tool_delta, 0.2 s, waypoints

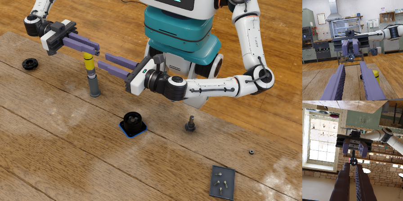R -185 623 791, 87 0 -49, 49 0 87, 13. L -148 659 771, -87 0 50, 50 -2 87, 32. Base. Camera 945, 0 74 67, 100 0 0

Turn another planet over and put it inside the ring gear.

R500500500500500500496 L505500503500500499500 B500500500
